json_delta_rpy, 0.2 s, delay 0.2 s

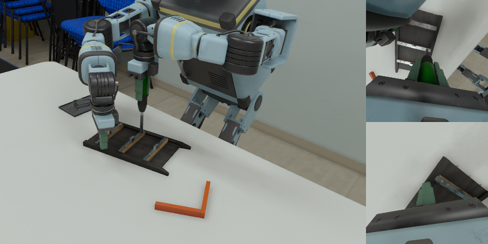R 593 7 787, 0 0 -100, -48 -87 0, 0. L 446 27 920, 3 1 -100, -97 -24 -3, 31. Base. Camera 1242 784 1461, -70 -51 -50, -63 77 8

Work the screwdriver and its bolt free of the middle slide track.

{"left": {"grip": 0.00}}
